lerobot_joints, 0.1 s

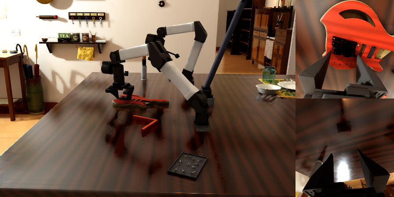R joints -15 -18 117 70 89 -5, 246 -351 887, 18 -3 -98, 17 98 0, 72. L joints 28 49 55 77 85 99, 452 23 798, -5 -7 -100, -94 33 2, 75. Camera 263 1599 1262, 4 -96 -28, -100 -4 1
{"right_j1.pos": -14.9, "right_j2.pos": -17.8, "right_j3.pos": 117.3, "right_j4.pos": 70.0, "right_j5.pos": 89.2, "right_j6.pos": -4.9, "right_grip.pos": 96, "left_j1.pos": 28.3, "left_j2.pos": 49.1, "left_j3.pos": 54.5, "left_j4.pos": 76.8, "left_j5.pos": 85.1, "left_j6.pos": 99.2, "left_grip.pos": 100}

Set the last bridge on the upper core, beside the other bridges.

{"right_j1.pos": -14.9, "right_j2.pos": -17.8, "right_j3.pos": 117.3, "right_j4.pos": 70.0, "right_j5.pos": 89.2, "right_j6.pos": -4.9, "right_grip.pos": 96, "left_j1.pos": 28.3, "left_j2.pos": 49.1, "left_j3.pos": 54.7, "left_j4.pos": 76.7, "left_j5.pos": 85.1, "left_j6.pos": 99.2, "left_grip.pos": 93}
